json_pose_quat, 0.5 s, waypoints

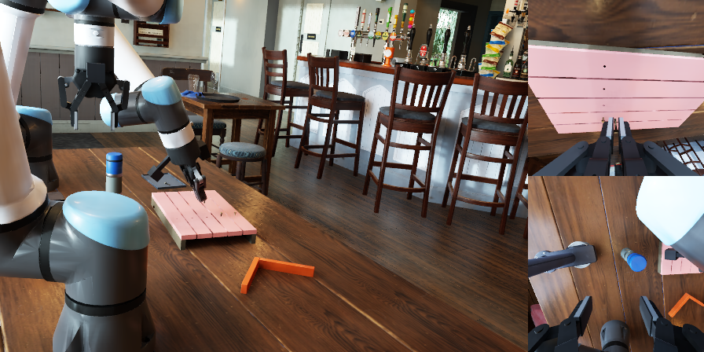R 126 -60 1044, 0 0 -100, 98 -17 0, 64. L 386 -29 860, 43 9 -90, 2 99 11, 6. Camera -118 -1096 1239, 52 81 -27, 85 -52 10
{"right": {"position": [0.126, -0.060, 1.044], "rotation": [0.003, 0.766, 0.642, 0.000], "gripper": 0.064}, "left": {"position": [0.386, -0.029, 0.860], "rotation": [0.220, 0.022, 0.974, 0.049], "gripper": 0.006}}

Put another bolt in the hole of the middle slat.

{"left": {"position": [0.385, -0.047, 0.836], "rotation": [0.233, 0.007, 0.972, 0.031], "gripper": 0.000}}
